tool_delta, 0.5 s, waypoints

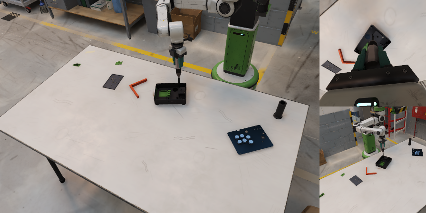R 27 898 1181, 1 100 0, 68 -1 -73, 33. Base. Camera 1897, -7 73 68, 100 9 0

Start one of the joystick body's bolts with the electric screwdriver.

R481480473500500500467
